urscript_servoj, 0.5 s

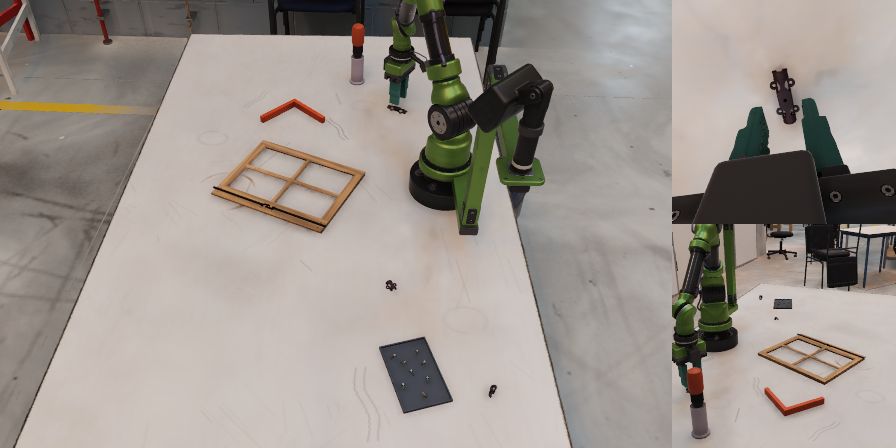R joints 54 25 -23 118 3 47 -68, 103 -351 47, 0 0 -100, -51 -86 0, 32. Camera 219 1229 1043, 3 -72 -69, -100 -4 -1
servoj([0.9404, 0.4401, -0.4059, 2.0532, 0.0553, 0.8134, -1.1921])
rq_move(168)

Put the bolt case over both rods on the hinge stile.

servoj([0.9731, 0.5141, -0.3699, 2.0595, 0.1270, 0.7228, -1.2056])
rq_move(197)
